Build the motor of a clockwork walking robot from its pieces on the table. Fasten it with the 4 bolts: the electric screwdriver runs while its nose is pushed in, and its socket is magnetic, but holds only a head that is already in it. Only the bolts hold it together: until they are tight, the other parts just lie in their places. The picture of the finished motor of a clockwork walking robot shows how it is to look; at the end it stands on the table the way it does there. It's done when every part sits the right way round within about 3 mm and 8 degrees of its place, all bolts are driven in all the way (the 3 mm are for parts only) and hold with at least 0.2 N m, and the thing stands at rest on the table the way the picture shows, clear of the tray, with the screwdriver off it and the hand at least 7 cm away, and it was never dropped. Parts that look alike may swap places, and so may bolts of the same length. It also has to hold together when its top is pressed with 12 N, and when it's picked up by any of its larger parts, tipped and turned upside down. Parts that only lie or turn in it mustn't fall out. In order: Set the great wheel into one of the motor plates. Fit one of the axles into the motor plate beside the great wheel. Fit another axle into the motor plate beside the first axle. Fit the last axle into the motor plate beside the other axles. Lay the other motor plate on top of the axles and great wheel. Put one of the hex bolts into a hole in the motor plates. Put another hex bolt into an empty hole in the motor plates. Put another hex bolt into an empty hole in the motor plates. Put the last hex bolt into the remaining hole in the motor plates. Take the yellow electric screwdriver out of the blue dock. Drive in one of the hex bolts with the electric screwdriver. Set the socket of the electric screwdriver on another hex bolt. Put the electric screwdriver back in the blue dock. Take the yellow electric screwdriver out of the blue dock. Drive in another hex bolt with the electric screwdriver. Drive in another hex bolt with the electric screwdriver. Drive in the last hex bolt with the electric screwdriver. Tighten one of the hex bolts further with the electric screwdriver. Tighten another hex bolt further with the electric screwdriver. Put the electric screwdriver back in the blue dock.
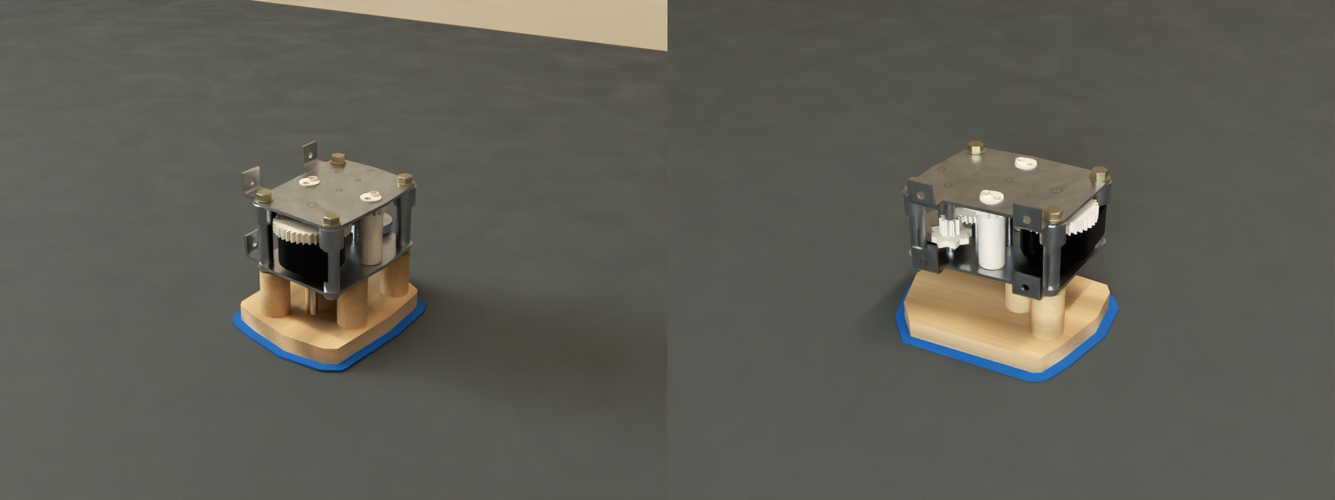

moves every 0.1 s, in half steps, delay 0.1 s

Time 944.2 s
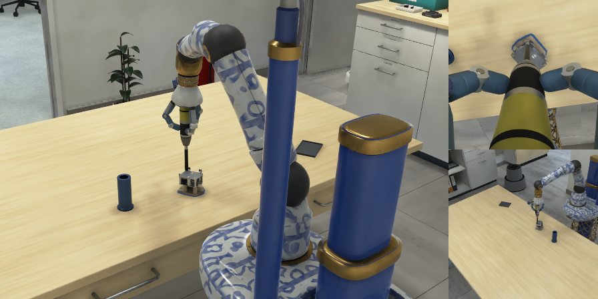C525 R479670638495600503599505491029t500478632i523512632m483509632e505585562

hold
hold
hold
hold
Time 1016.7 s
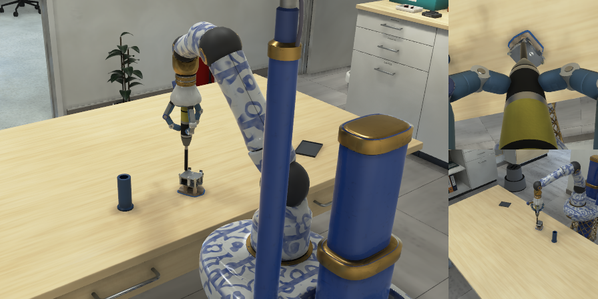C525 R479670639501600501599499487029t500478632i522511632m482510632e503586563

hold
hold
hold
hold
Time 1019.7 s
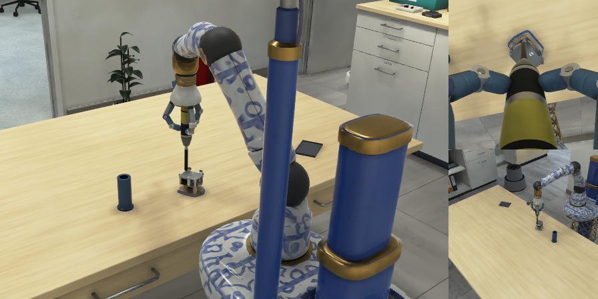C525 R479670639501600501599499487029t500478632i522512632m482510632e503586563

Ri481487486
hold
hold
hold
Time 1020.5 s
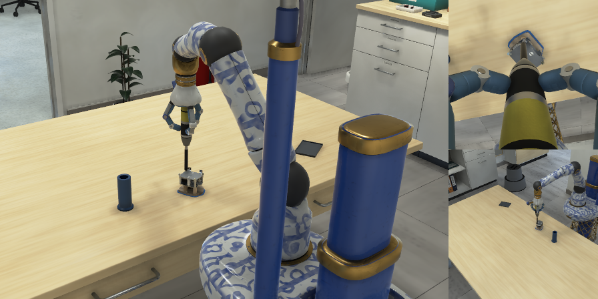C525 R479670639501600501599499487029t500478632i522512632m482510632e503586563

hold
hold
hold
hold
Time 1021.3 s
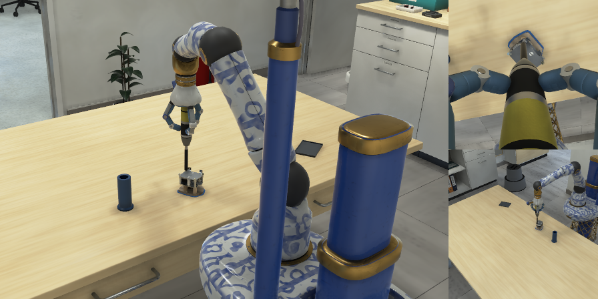C525 R479670639501600501599499487029t500478632i522512632m482510632e503586563

hold
hold
hold
hold
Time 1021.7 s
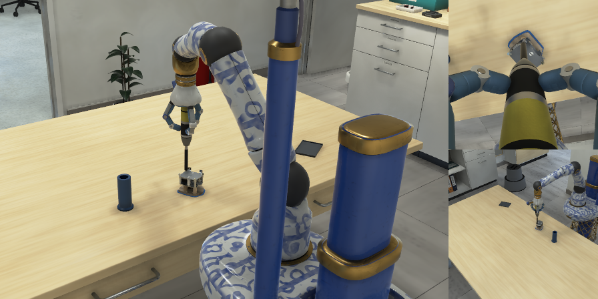C525 R479670639501600501599499487029t500478632i522512632m482510632e503586563

hold
hold
hold
hold
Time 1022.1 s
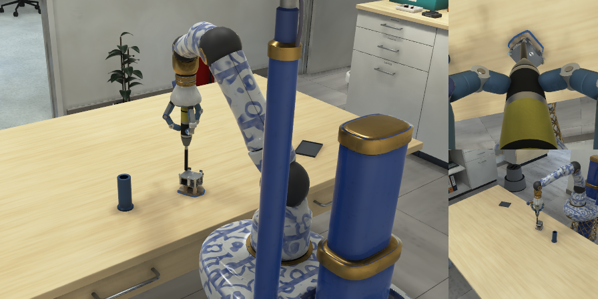C525 R479670639501600501599499487029t500478632i522512632m482510632e503586563

R500496500
R500494500
R500492500t500516488
R500492500
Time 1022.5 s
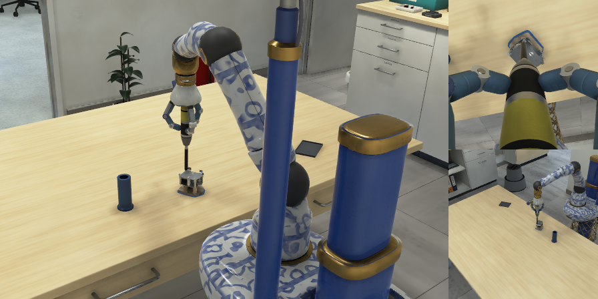C525 R479670639501600501599499487029t500478632i522512632m482510632e503586563

R500490500
R498488498
R495490495
R491494494
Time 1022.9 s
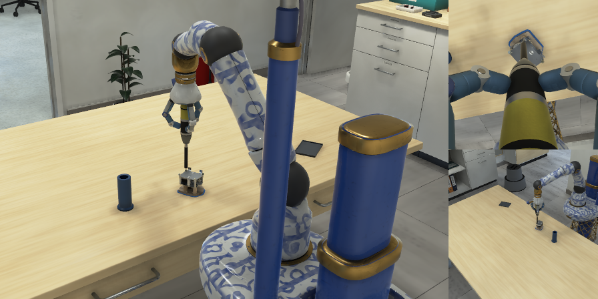C525 R479668638501600501599499487029t500478632i522512632m482510632e503586563

R490496492500500498500
R492496492
R495496495
hold
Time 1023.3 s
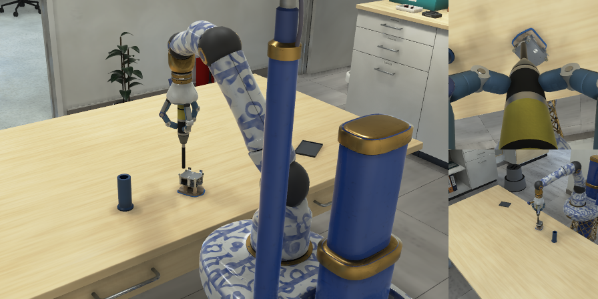C525 R477668637502600501599498487029t500478632i522512632m482510632e503586562

R500498500
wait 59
Ri481488486
hold
hold
hold
hold
hold
hold
hold
hold
hold
hold
hold
hold
hold
hold
hold
R505498503
R509498506
R511502506
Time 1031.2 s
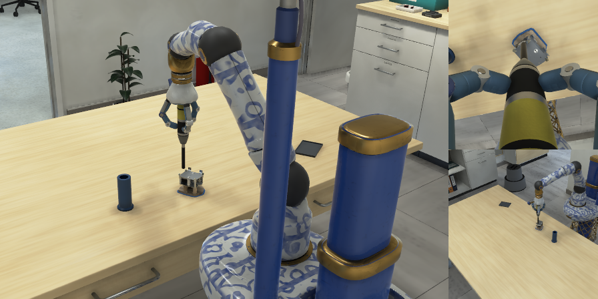C525 R477668637502600501599499487029t500479632i522512632m482510632e503586562

R507504506
R503502503
hold
hold
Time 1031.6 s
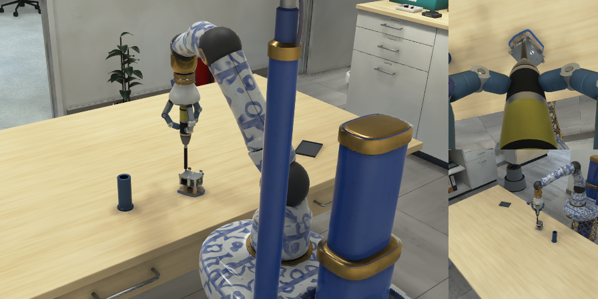C525 R478669638502600501599499487029t500479632i522512632m482510632e503586563

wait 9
R502498500500500502500
hold
hold
hold
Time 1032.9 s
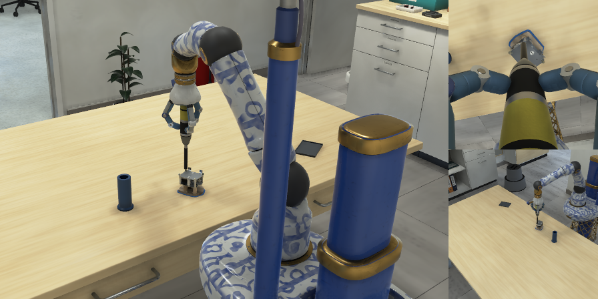C525 R479669638501600501599499487029t500479632i522512632m482510632e503586563

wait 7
R500500498
R498502498
R498504500
R500504500
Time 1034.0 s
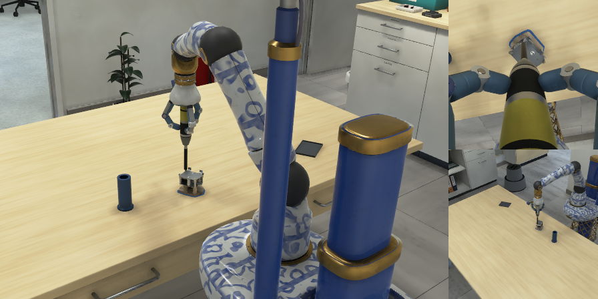C525 R478669638501600501599499487029t500479632i522512632m482510632e503586563

R502502500
R502500500
R504500501
hold
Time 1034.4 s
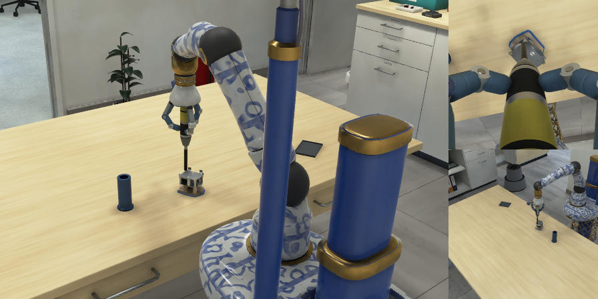C525 R479670638501600501599499487029t500479632i522512632m482510632e503586563

R504498501
R503496503
hold
hold
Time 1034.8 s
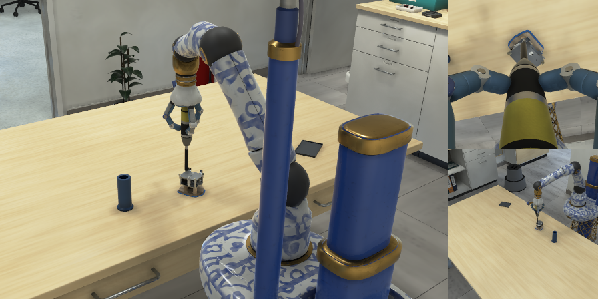C525 R479670639501600501599500487029t500479632i522512632m482510632e503586563

hold
hold
hold
hold
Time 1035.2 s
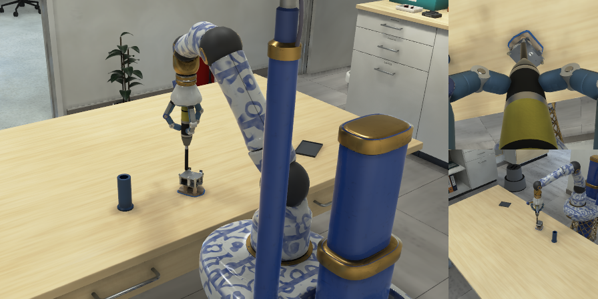C525 R479670639500600501599500487029t500479632i522512632m482510632e503586563

Ri481487486
hold
hold
hold
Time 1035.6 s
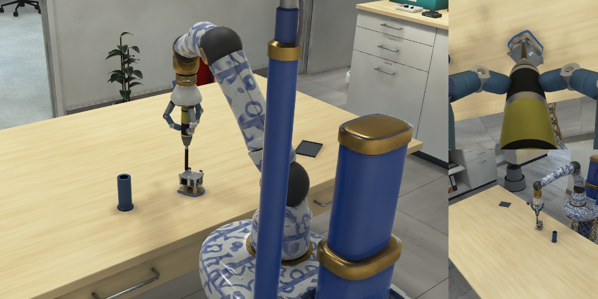C525 R479670639500600501599500487029t500479632i522512632m482510632e503586563

hold
hold
hold
hold
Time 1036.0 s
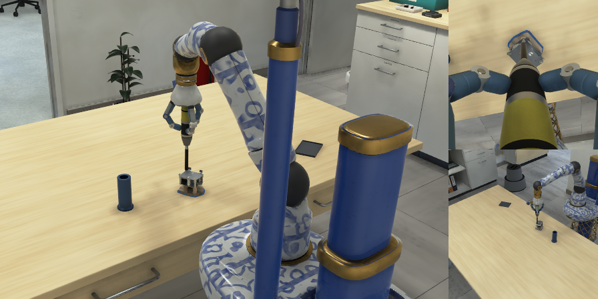C525 R479670639501600501599500487029t500479632i522512632m482510632e503586563

hold
hold
hold
hold
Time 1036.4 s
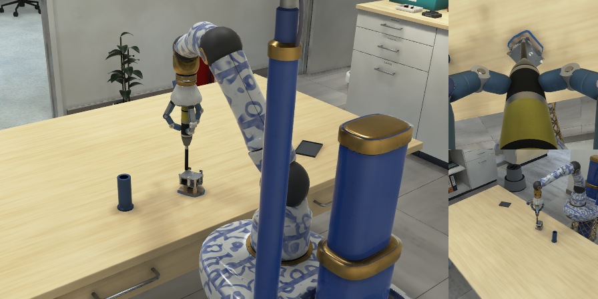C525 R479670639501600501599500487029t500479632i522512632m482510632e503586563

hold
hold
hold
hold
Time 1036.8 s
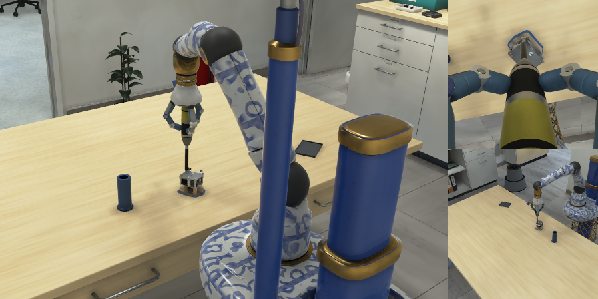C525 R479670639500600501599500487029t500479632i522512632m482510632e503586563

hold
hold
hold
hold
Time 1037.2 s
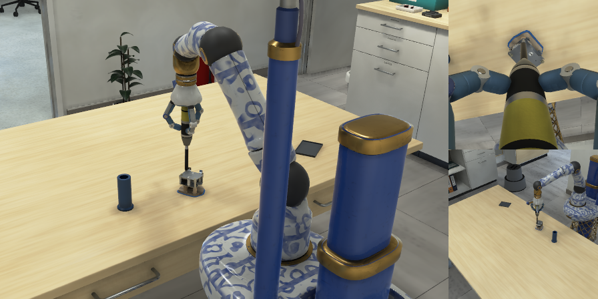C525 R479670639500600501599500487029t500479632i522512632m482510632e503586563

hold
hold
hold
hold
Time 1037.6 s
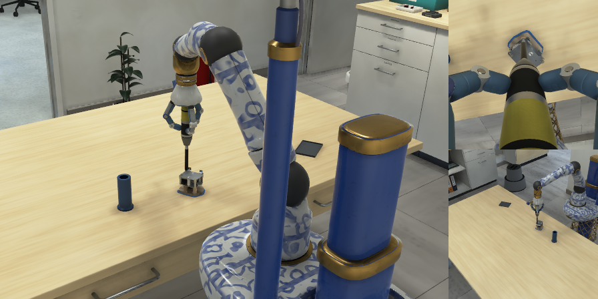C525 R479670639501600501599500487029t500479632i522512632m482510632e503586563

R502498498
hold
hold
hold
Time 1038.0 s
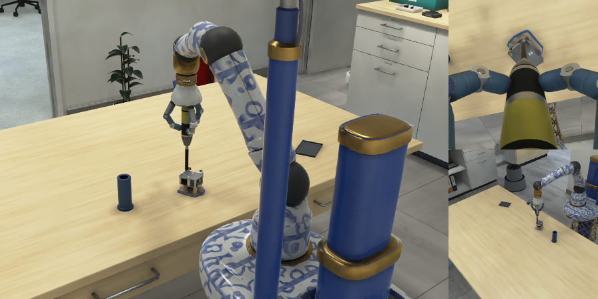C525 R480670639500600501599500487029t500478632i522512632m482510632e503586563

hold
hold
hold
hold
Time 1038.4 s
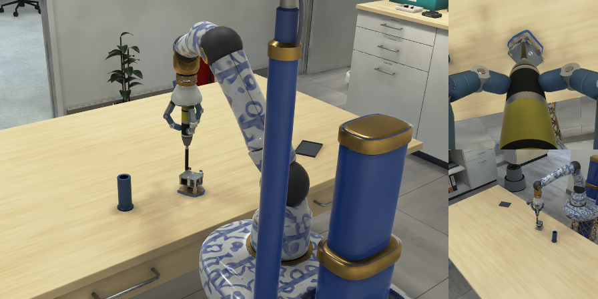C525 R480670639500600501599500487029t500478632i522512632m482510632e503586563

Rm519489485
hold
hold
hold
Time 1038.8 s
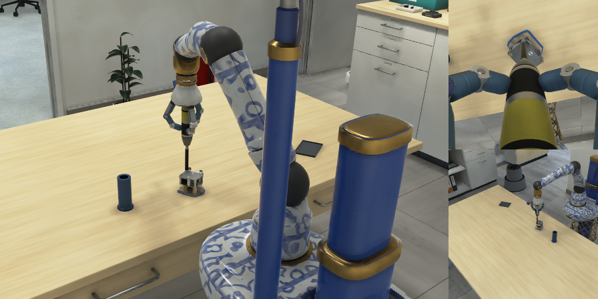C525 R480670639500600501599500487029t500478632i522512632m482510632e503586563

hold
hold
hold
hold
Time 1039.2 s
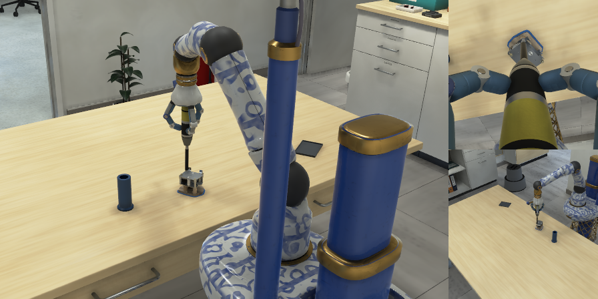C525 R480670639500600501599500487029t500478632i522512632m482510632e503586563

hold
hold
hold
hold
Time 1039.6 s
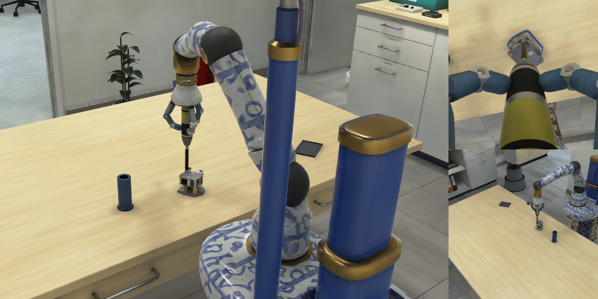C525 R480670639500600501599500487029t500478632i522512632m482510632e503586563

hold
hold
R500498500500496498500
R502498500500482498500
